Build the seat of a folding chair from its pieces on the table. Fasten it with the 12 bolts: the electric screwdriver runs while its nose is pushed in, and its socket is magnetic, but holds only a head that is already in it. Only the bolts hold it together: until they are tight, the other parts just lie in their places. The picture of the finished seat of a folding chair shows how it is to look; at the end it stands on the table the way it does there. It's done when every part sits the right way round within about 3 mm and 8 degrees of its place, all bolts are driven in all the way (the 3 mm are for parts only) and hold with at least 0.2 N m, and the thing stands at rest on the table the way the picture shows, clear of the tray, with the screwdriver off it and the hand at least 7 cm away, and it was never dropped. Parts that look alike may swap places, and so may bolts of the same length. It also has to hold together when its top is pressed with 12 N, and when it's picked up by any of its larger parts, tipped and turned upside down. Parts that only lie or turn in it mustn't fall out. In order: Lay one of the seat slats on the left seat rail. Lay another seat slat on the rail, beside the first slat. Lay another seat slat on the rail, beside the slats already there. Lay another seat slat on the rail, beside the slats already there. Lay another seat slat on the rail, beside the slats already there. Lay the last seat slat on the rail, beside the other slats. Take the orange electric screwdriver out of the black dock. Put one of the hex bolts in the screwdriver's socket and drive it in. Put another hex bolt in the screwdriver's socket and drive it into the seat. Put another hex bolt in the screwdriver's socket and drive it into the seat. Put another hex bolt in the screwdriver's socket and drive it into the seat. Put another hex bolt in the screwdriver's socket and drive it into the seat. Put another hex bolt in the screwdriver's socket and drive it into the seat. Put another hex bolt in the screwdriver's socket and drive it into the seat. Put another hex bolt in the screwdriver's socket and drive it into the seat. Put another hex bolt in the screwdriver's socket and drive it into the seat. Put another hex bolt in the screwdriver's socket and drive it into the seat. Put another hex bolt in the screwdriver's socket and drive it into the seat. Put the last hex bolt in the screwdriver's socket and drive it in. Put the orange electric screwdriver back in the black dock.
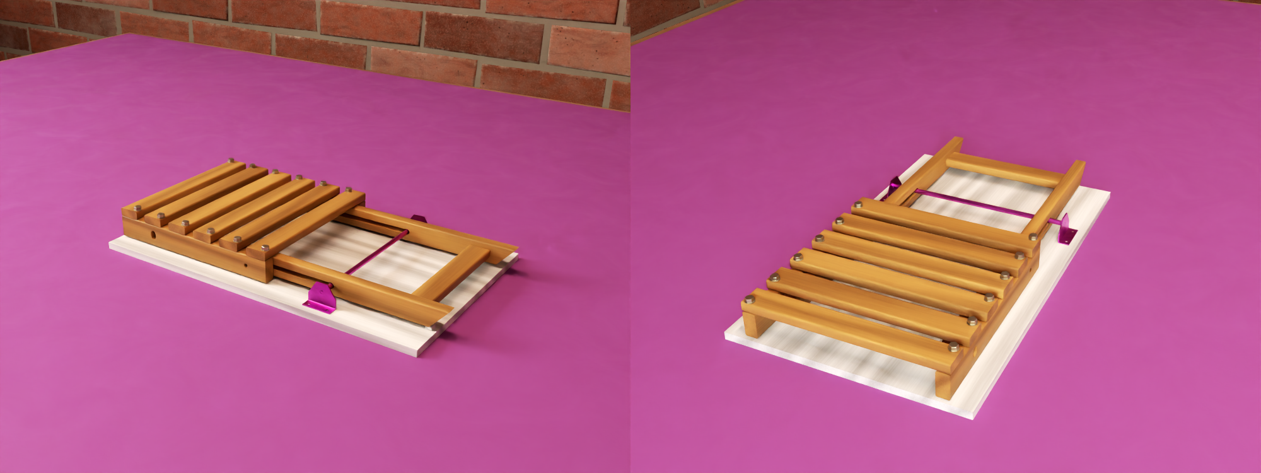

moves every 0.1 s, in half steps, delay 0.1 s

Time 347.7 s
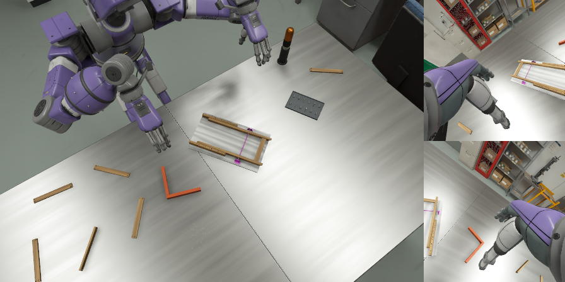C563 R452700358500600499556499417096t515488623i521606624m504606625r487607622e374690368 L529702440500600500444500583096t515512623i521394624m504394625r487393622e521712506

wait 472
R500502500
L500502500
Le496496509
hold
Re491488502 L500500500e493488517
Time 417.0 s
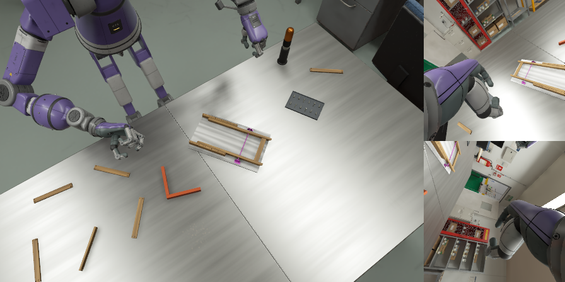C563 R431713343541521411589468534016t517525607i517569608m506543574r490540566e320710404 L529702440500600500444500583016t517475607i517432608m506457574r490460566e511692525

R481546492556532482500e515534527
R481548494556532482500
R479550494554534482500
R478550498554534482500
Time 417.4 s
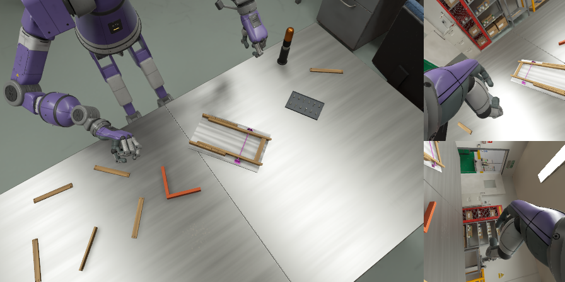C563 R426724342526551418587450497016t517525607i517569608m506543574r490540566e323717410 L529702440500600500444500583016t517475607i517432608m506457574r490460566e510692525

R476550499555536480500
R476548499553538479500
R473550503551540479500
R470550507549542479500
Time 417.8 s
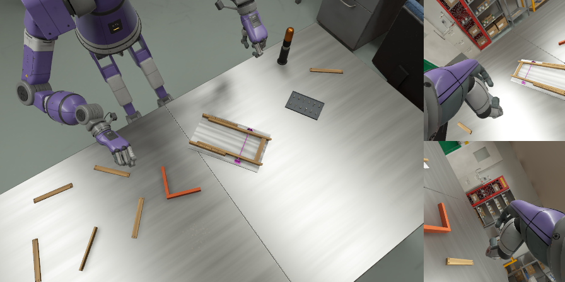C563 R420737343516578440569447450016t517525607i517569608m506543574r490540566e329725417 L529702440500600500444500583016t517475607i517432608m506457574r490460566e510692525

R470550510547542478500
R471550513545544478500
R468550516545546476500
R466546518543546478500
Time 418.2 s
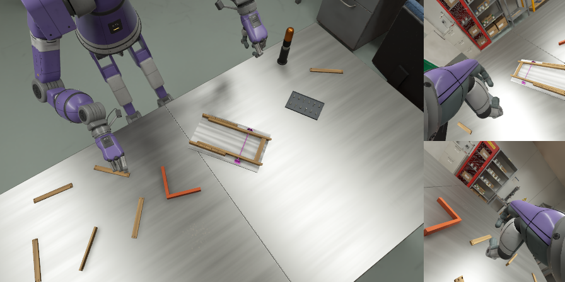C563 R414747346515591461543458420016t517525607i517569608m506543574r490540566e336732427 L529702440500600500444500583016t517475607i517432608m506457574r490460566e510692525

R462544519541546477500
R461542521537548475500
R459542521535550476500
R455544520535550476500
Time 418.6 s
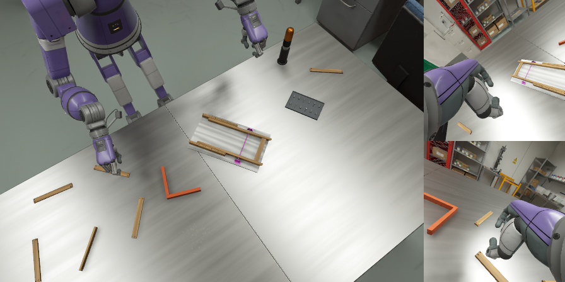C563 R405757352524595482502481402016t517525607i517569608m506543574r490540566e343737437 L529702440500600500444500583016t517475607i517432608m506457574r490460566e510692525

R458548518532544480500
R468550518526536482500e509504528
R479548514518526489500e491498515
R488546508509516494500e485496505
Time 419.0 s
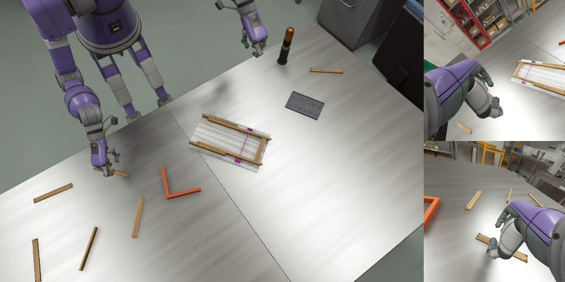C563 R399767356532594492478499403016t517525607i517569608m506543574r490540566e345738443 L529702440500600500444500583016t517475607i517432608m506457574r490460566e510691525

R495540503
R498530500
R500516498500500500500
hold
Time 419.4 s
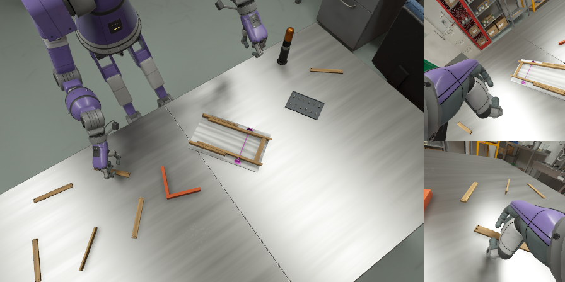C563 R399772356532594492476500403016t517525607i517569608m506543574r490540566e344738444 L529702440500600500444500583016t517475607i517432608m506457574r490460566e510691525

hold
hold
hold
R500500500
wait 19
R500504498
R501510494
R502512490
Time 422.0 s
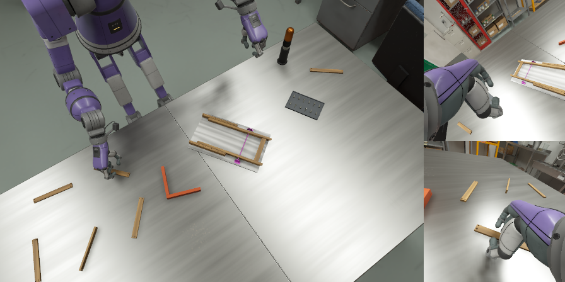C563 R399773355532594492476500403016t517525607i517569608m506543574r490540566e345738444 L529702440500600500444500583016t517475607i517432608m506457574r490460566e510691525

R502512490500502500500
R503510493
R503510496
R500510498
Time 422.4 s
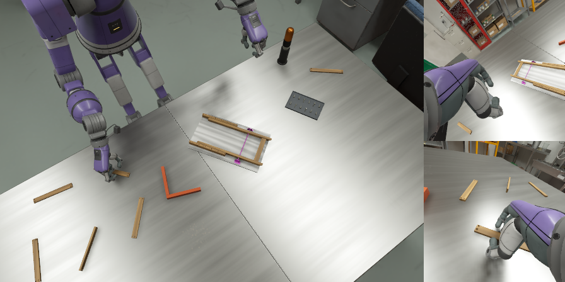C563 R400775354532594491475500403016t517525607i517569608m506543574r490540566e346739443 L529702440500600500444500583016t517475607i517432608m506457574r490460566e510691525

R500512500
R500512500
R502512500
R500512500
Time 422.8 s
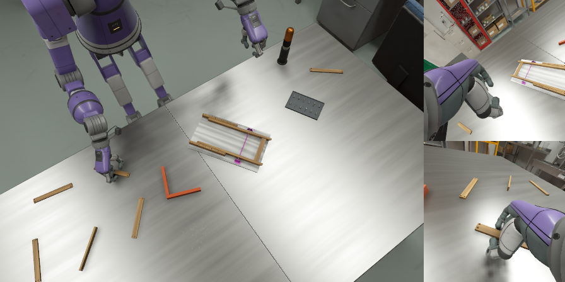C563 R400778354532594491475500403016t517525606i517569608m506543574r490540566e346739444 L529702440500600500444500583016t517475607i517432608m506457574r490460566e510691525

R500500500
hold
hold
hold
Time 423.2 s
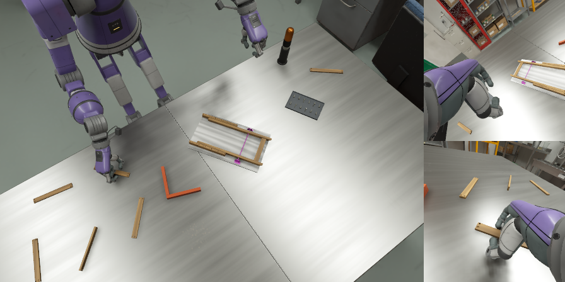C563 R400778354532594492475500403016t517526606i517569608m506543574r490540566e346739443 L529702440500600500444500583016t517475607i517432608m506457574r490460566e510691525

hold
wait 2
Rt500503500i500496500
R500500502t500502499i500498499
Rt500504499i500497499m500500497r500500497
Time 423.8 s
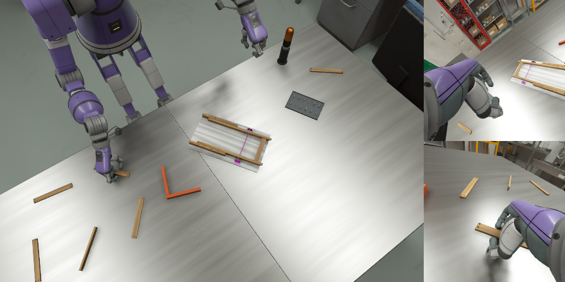C563 R400778354532594491475500403012t517528606i517567607m506543574r490540566e346739444 L529702440500600500444500583016t517475607i517432608m506457574r490460566e510691525

R500500500i500497499
Rm500500497r500500497
Rt500502500m500500497r500500497
Ri500499500m500500497
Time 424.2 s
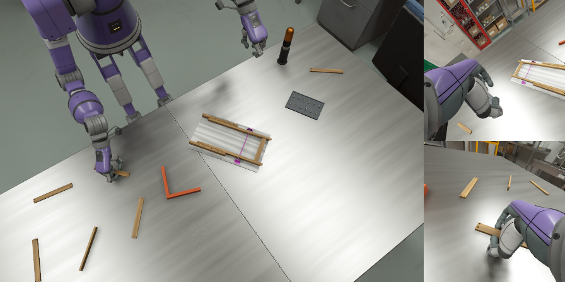C563 R400778354532594491475500403008t517530605i518564607m506543570r490540562e346739444 L529702440500600500444500583016t517475607i517432608m506457574r490460566e510691525

Rt501502500i500498500m500500497r500501497
Rt501502500m500500497
Ri500498500m500501498r500501498
Rt500502499i500498499r500501499
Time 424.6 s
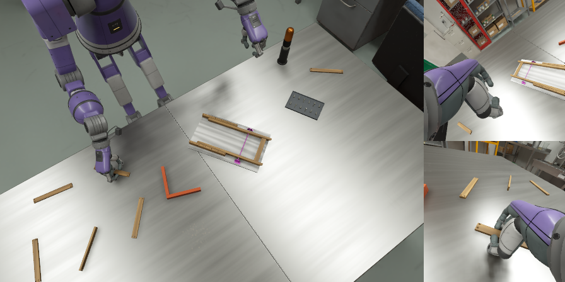C563 R400778354532594491475500403006t518532606i518563607m506544566r490541559e346739444 L529702440500600500444500583016t517475607i517432608m506457574r490460566e510691525

Rt500502499
Ri500497499m500500499
Rt500503500
hold
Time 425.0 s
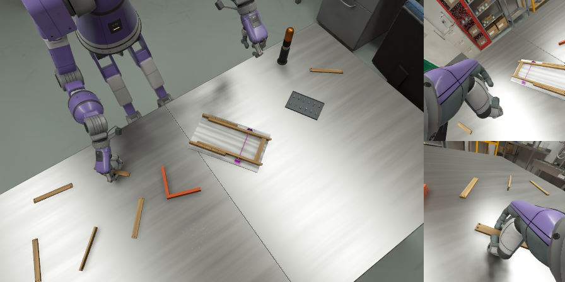C563 R400777354532594491475500403006t518532606i518562607m506544565r490542558e346739444 L529702440500600500444500583016t517475607i517432608m506457574r490460566e510691525

hold
Rt500503499
hold
hold
